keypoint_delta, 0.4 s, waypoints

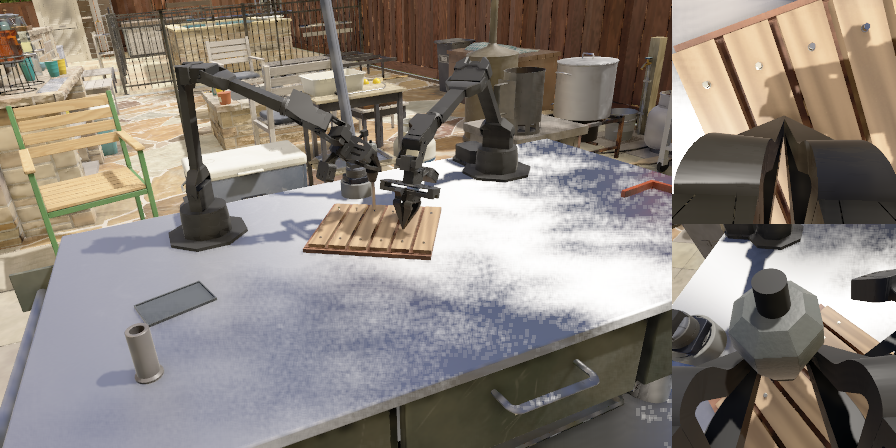R 66 428 1297, 58 71 39, 56 0 -83, 31. L 130 536 1156, -16 97 -20, -79 -1 62, 0. Camera 574, -3 41 91, 100 8 0

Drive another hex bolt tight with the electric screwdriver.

R500500500503500496497500504 L500500500
